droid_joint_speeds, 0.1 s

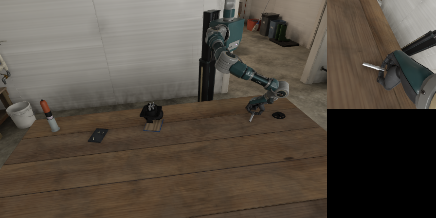R joints 80 43 -104 73 102 -102 -160, 483 -284 23, 0 0 -100, -99 -16 0, 0, tips 17 36 106, 18 58 107, 6 44 65, -10 42 58, -22 41 52. Torso joints 656. Base. Camera 904 -1312 761, -65 52 -56, 65 75 -6

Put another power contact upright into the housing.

[0.04, 0.05, 0.02, 0.04, 0.00, -0.06, 0.00, 1.00, 0.000, 0.000, 0.000, 0.000, 0.000, 0.000, 0.000, 0.000, 0.000, 0.000, 0.000, 0.000, 0.000, 0.000, 0.000, 0.000, 0.000, 0.000, 0.00]
